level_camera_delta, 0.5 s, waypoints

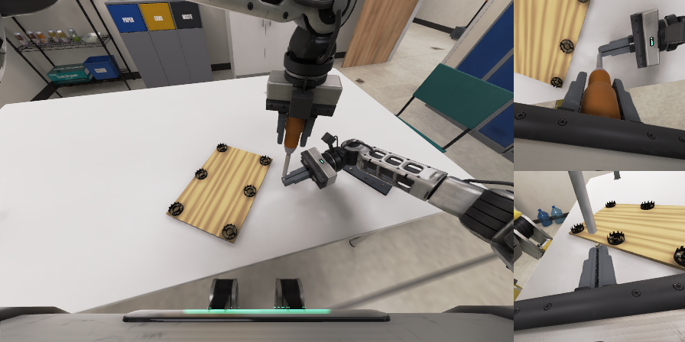R 85 402 279, -92 21 -34, -34 0 94, 2. L 74 241 275, 0 100 -2, 98 0 -19, 37. Base. Head 0 52. Camera 463, 0 79 62, 100 0 0

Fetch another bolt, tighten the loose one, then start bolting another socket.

R500500500500500500498 L501507500501495500490 E500499
